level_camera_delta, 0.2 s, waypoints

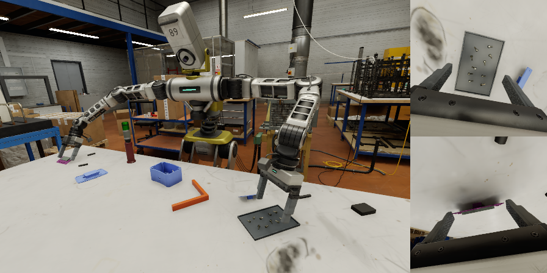R -810 381 1014, -24 82 -52, 91 0 -42, 108. L 175 354 474, -23 97 -8, -32 0 95, 105. Base. Camera 406, -1 28 96, 100 5 0

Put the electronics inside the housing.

R498508495500500500500
